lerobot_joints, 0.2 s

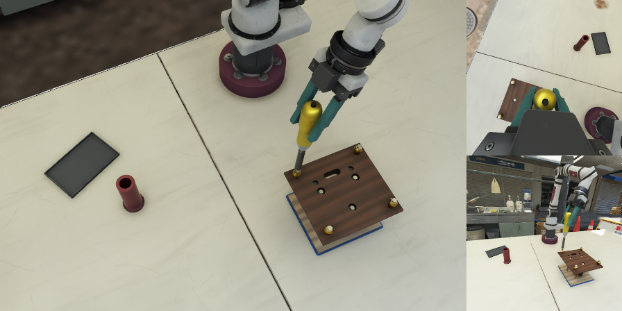R joints -1 7 101 -49 83 65, 361 -89 303, 7 -39 -92, -98 -19 0, 34. Camera 719 -395 1005, -45 21 -87, 43 90 0
{"j1.pos": -1.2, "j2.pos": 7.1, "j3.pos": 100.9, "j4.pos": -48.7, "j5.pos": 82.5, "j6.pos": 65.0, "grip.pos": 43}

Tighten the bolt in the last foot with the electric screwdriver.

{"j1.pos": -1.3, "j2.pos": 7.4, "j3.pos": 101.3, "j4.pos": -48.5, "j5.pos": 82.0, "j6.pos": 65.5, "grip.pos": 0}
